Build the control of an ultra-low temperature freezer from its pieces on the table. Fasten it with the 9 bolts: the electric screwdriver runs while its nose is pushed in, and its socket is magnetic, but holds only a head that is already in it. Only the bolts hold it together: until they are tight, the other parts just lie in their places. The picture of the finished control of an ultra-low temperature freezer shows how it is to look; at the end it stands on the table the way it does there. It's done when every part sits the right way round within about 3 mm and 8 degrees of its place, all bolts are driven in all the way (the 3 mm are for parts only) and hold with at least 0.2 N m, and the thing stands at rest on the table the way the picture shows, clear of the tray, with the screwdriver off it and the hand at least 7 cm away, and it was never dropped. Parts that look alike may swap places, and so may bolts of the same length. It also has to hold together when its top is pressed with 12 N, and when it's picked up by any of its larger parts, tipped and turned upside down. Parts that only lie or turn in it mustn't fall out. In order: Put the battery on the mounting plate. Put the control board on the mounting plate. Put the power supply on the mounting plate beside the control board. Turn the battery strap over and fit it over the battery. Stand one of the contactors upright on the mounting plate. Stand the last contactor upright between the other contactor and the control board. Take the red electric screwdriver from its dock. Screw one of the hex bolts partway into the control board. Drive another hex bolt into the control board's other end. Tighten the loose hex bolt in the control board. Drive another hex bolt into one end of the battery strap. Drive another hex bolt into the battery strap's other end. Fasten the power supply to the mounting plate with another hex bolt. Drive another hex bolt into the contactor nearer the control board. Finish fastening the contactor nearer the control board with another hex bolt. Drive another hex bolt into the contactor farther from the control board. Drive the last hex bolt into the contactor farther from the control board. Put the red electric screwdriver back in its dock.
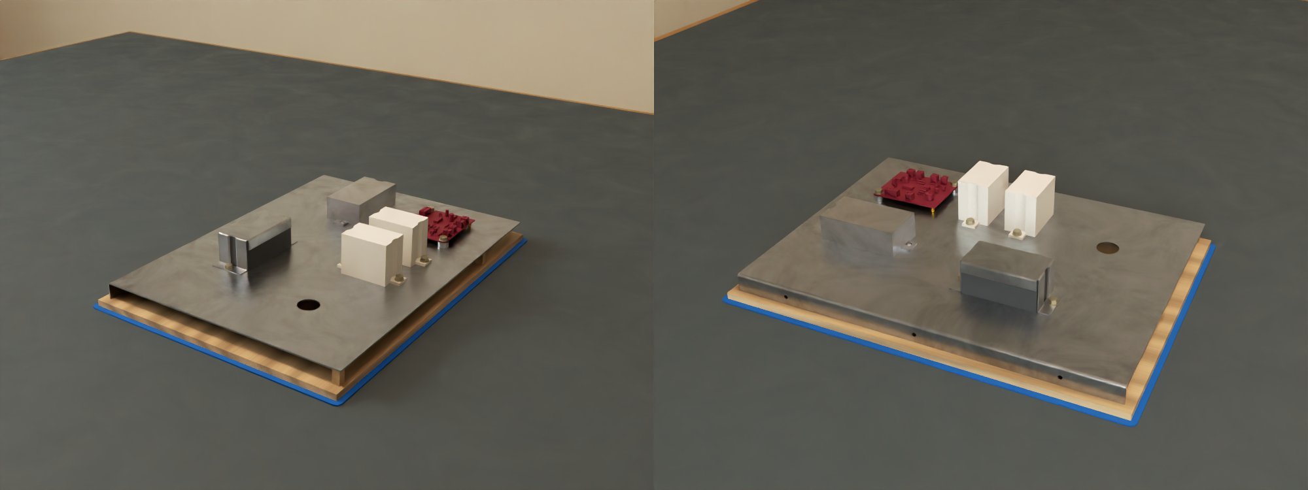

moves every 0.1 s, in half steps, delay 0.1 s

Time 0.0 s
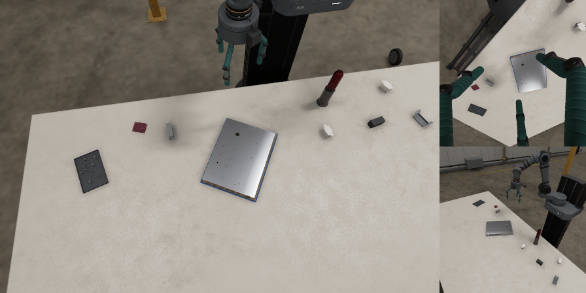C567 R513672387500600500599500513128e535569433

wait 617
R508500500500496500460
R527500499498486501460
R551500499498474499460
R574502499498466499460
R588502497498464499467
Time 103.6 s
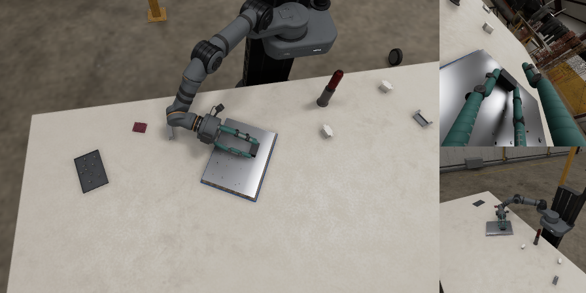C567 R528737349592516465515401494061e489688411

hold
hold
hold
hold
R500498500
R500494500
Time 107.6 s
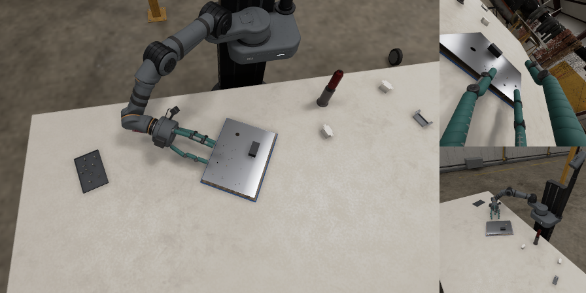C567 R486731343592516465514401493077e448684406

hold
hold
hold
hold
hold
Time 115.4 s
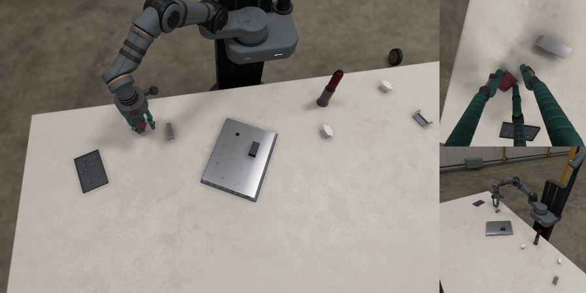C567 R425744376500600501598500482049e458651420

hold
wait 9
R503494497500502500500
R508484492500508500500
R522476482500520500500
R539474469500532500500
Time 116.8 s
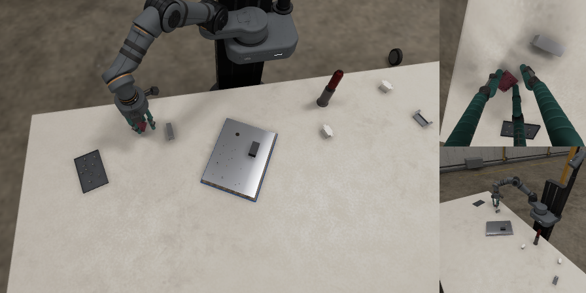C567 R426742375500600501597500477049e459650420

R558474455501542502500
R570478446501548502500
R576482442500548500500
R576486442500548500500e541504466
R575490440498550501500
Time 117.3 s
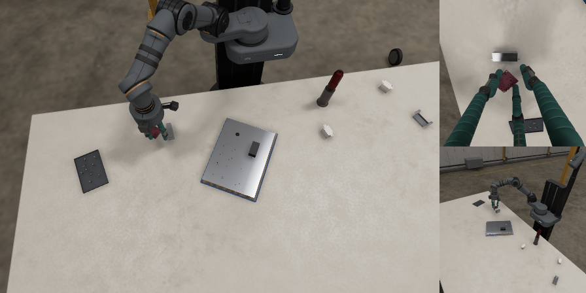C567 R445735360499600501577501437049e470647411

R575492440498548501500
R576494442498546501500
R576496442500548500500
R576498444500548500500
R574498445498548501500
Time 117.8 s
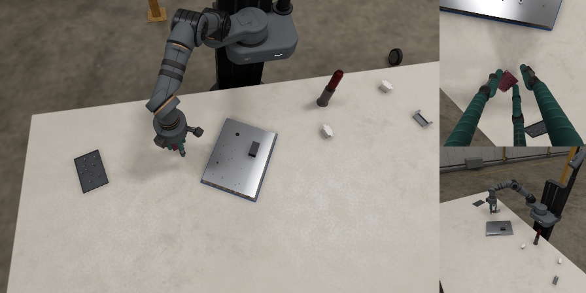C567 R463734346499600501546501411049e479649402

R575500447498548501500
R573500447498548501500
R571502448499548502500
R569504450499548502500
R567506455498546501500
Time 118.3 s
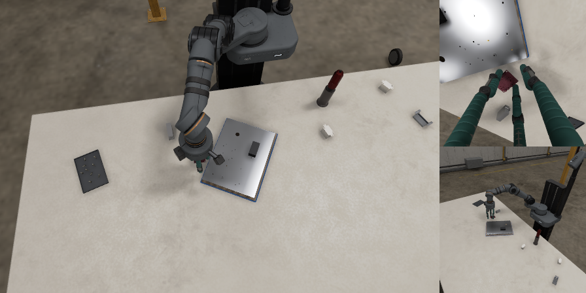C567 R485734331498600501498501400049e493653388

R556508460498542501500e533526468
R545510467498538501500
R533514477498534501500
R522516484498526501500
R509516494498514501500
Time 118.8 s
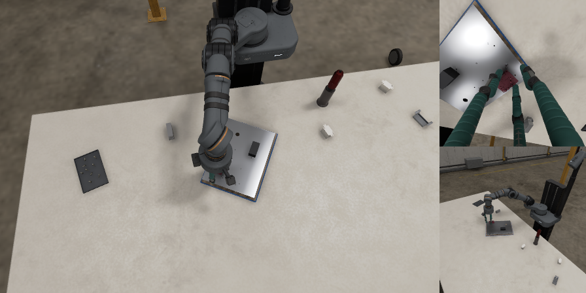C567 R495737323498600501467500406049e500658382

R503514497
R500510500
R502506499
R500504500
hold
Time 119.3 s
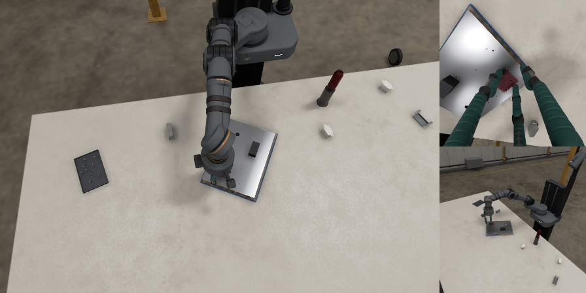C567 R496740322498600500464499407049e501660381

hold
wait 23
R500502500
R500504500
R502506499
hold
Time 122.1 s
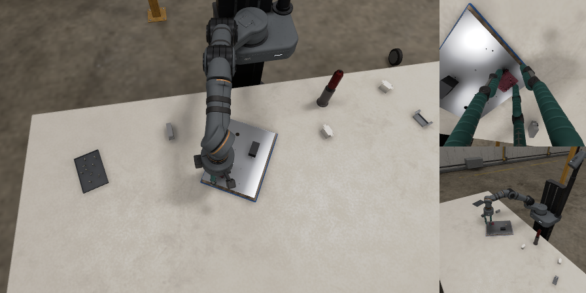C567 R496741322498600500464499407049e501660381

R500502500
R498502501
R498504501
hold
R500504500
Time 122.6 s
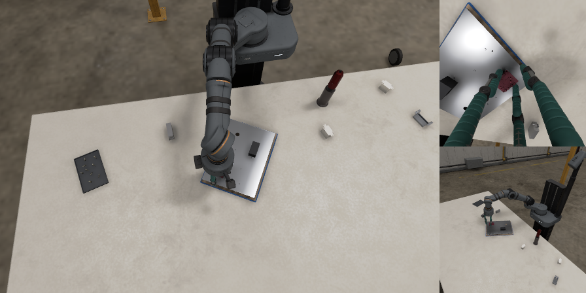C567 R496741322498600500464499407049e500661381

hold
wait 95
R500504500500500500515
hold
hold
R500502500
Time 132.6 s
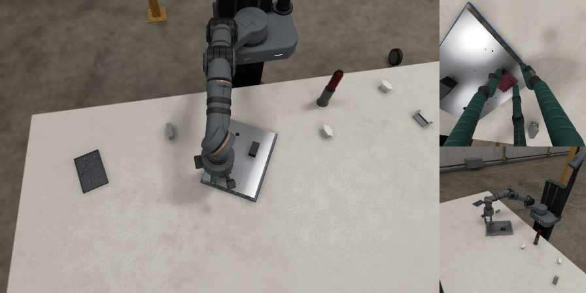C567 R496742322497600500464499407061e501661381

hold
hold
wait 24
R500498500
R500482500
R499466502500498500500
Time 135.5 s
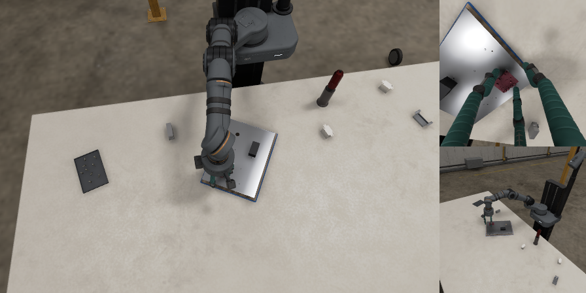C567 R496741322497600500464499407064e501660381

R494470508500486500500
R490484515501472502521
R480492526501460502500
R472492534501450504500
R464492545503444503500
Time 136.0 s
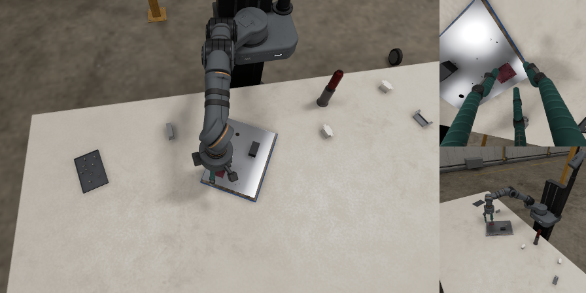C567 R493736327496600499487499401075e498654387

R463494547503442503500
R460496552503440503500e476478548
R461496554503440505500
R459498555505440505500
R458498553505440505500
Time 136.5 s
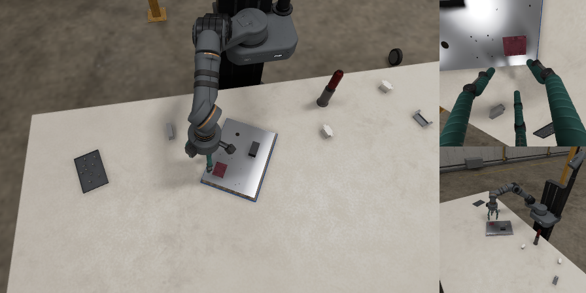C567 R484734338493600498536501407085e494649398

R458500553505442505500
R459500555505442505500
R459500555507442504500
R459500555508442506500
R460502552508442506500
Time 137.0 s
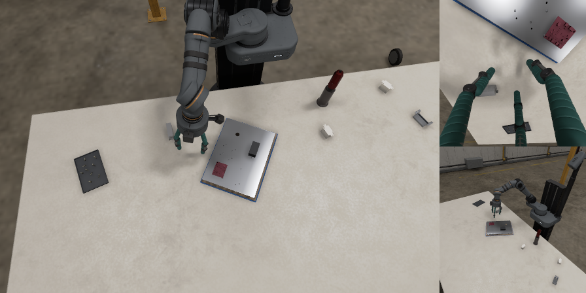C567 R471734354489599497583508444085e487641413

R460502552508440506500
R462504550507440504500
R463504547510442506500
R468506542510446506500
R474508534507452504500
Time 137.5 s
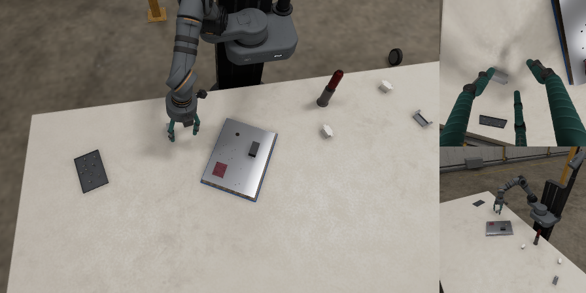C567 R461735367485599497599515497085e484637423

R482510524505464503500
R489514513505476503500
R495510505503488503500
R498504501
hold
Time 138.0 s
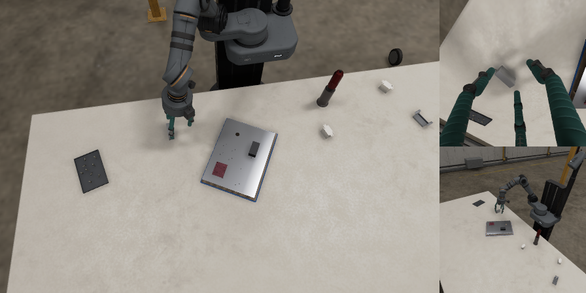C567 R458738372483598496596518522085e483637425

hold
hold
hold
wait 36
R500504500
R498514499
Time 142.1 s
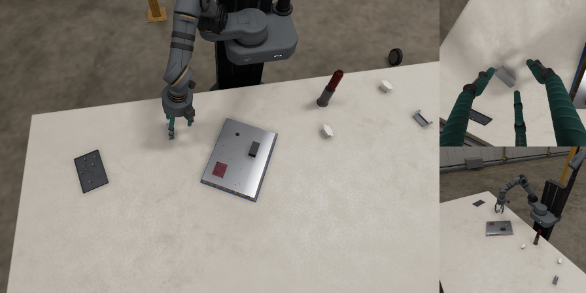C567 R458738372483598496596518522085e483637425

R496524499
R494524500
R496520499
R498514499
R499510498500500500477
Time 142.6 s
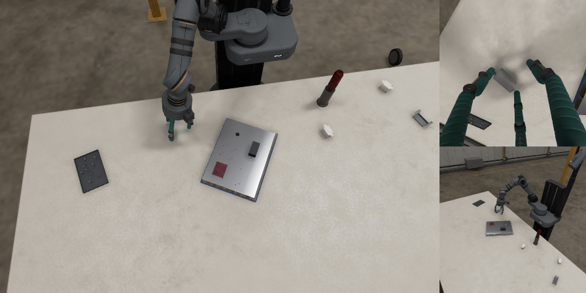C567 R457744372483598496596518522085e482639423

hold
R500502500
hold
hold
hold
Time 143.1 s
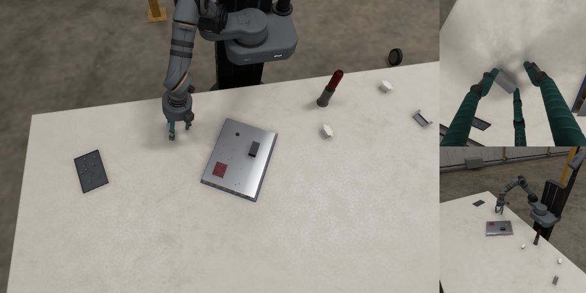C567 R456744371483598496596518522069e482639422

hold
R500498500
R500494500
R500486500
R500482500
hold
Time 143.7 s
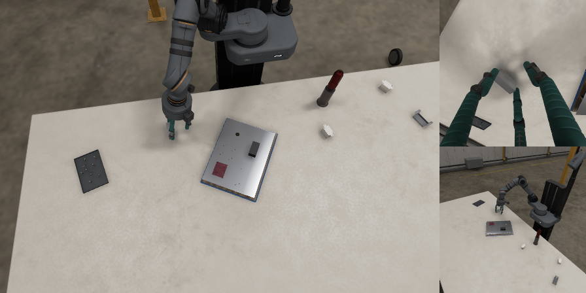C567 R457742372483598496596518522069e482638423

R500496500
hold
hold
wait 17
R503492497499500496500
R510478491495504489500
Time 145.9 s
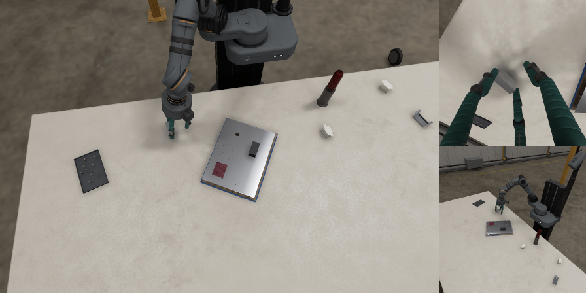C567 R457741371484599496596517522069e482638424

R524470481492508477500
R541468468488512464500
R557470451487516452500
R569472440485518446500
R575476434485518446500
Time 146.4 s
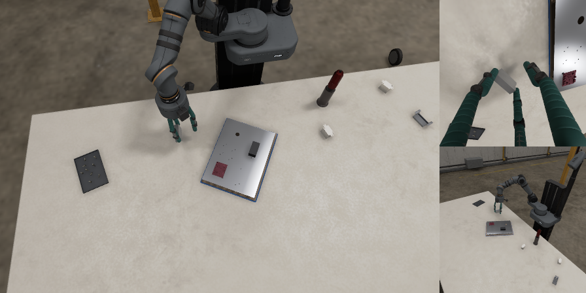C567 R467734363512599488599489511069e478638424

R577480434487518445500
R577484434489516445500
R575486434491516444500
R578490435493516444500
R576494436495514443500
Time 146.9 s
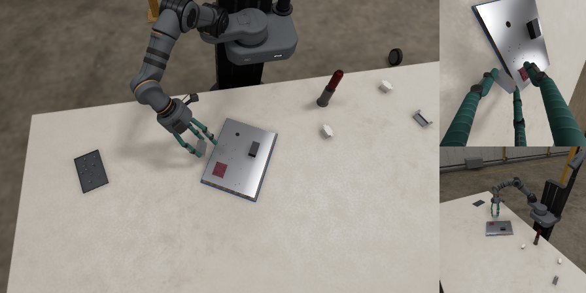C567 R489729344559577474579439499069e469649412

R576498436495512441500e477572452
R574502437496512441500
R569506442499510442500
R560510446500508448500
R548516454500508452500
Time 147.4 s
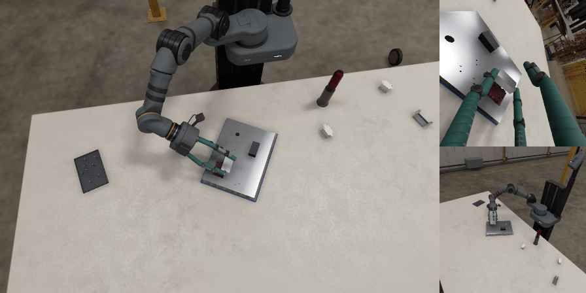C567 R508729328586538467539408495069e465670398

R536520465501506458500
R521520480500504471500
R512520491500502485500
R506516498500502494500
R502512499
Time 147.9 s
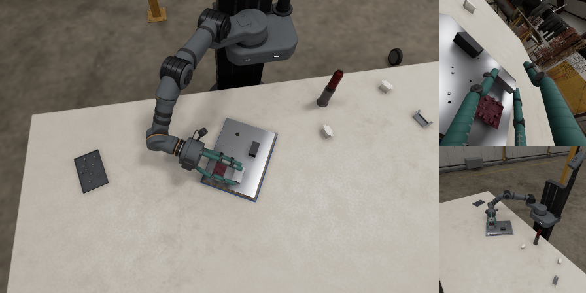C567 R513734323592518465517402494069e465684391

R500508500
hold
hold
R500500500
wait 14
R500502500
hold
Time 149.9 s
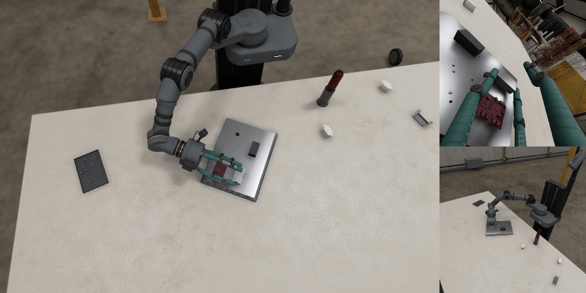C567 R513735323592518464517402494069e465685391

R501502502
hold
R498500501
R498502501
hold
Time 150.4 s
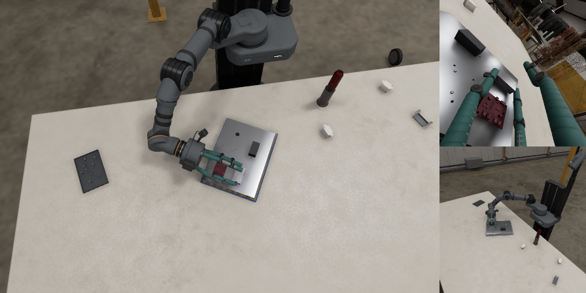C567 R513736323592518464517402494069e465686391

R500502500
R500504500
hold
hold
R500502500
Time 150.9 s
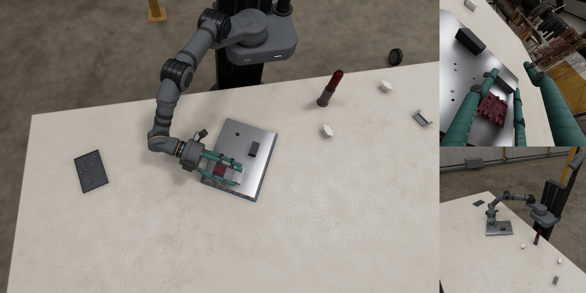C567 R513737323592517465516402494069e465686391

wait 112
R500502500500500500516
hold
hold
hold
hold
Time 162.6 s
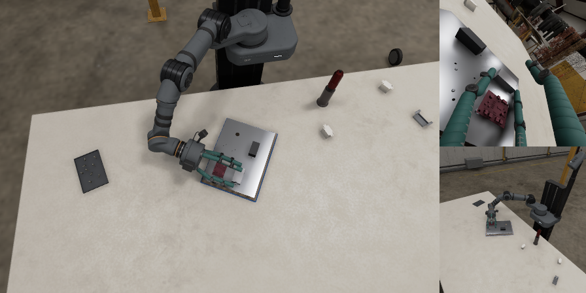C567 R513737323592517465516402494085e465687391

hold
R500498500
R500492500
R500482500
R500468500
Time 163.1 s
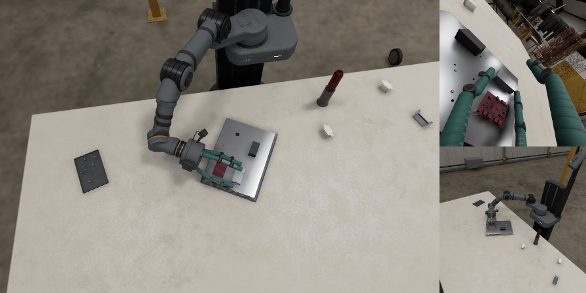C567 R513735323592518464516402494085e465685391

R500460500
R500458500
R502464499
R502474499
R500486500
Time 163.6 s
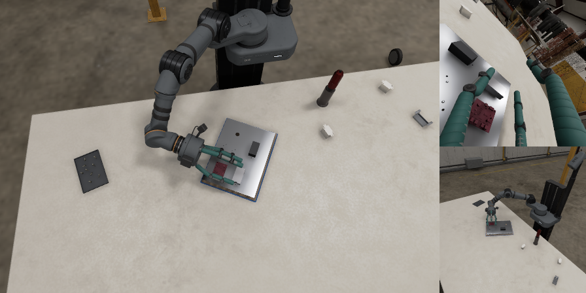C567 R513726323592518464517402494085e465679393

R498492501
R500496500
hold
hold
R500500500
hold
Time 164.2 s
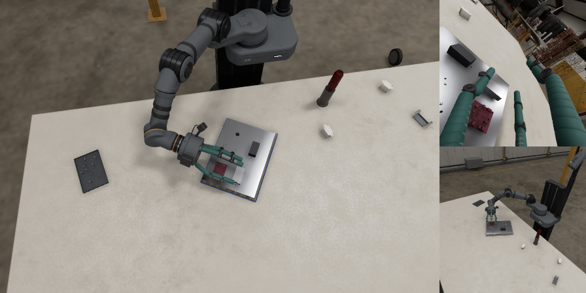C567 R513724323592518464516402494085e466677393

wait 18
B500503500
B500512500
B500525500
B500540500
B500551500
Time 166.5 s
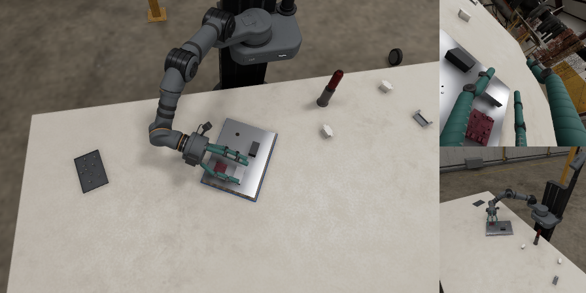C567 R520725324592517465516402494085e470677394

B500558500
B500561500
B500562500
B500558500
B500551500
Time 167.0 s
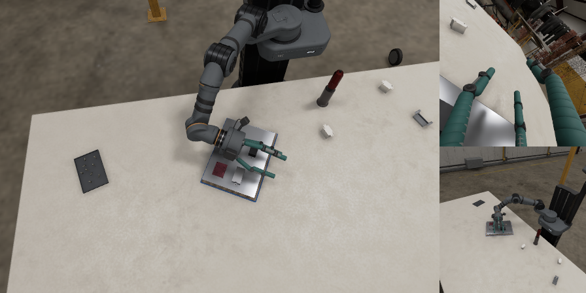C567 R551724328592518465516402494085e501677398

B500540500
B500527500
B500513500
hold
hold
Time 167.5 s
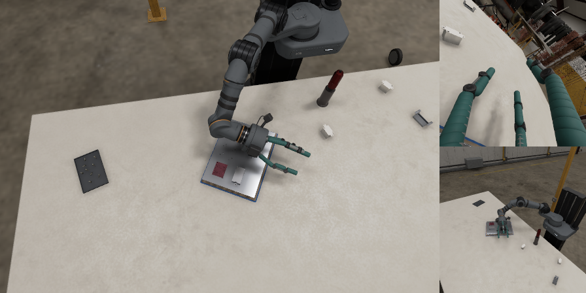C567 R567724330592518464517402494085e520677400

hold
hold
hold
hold
hold
hold
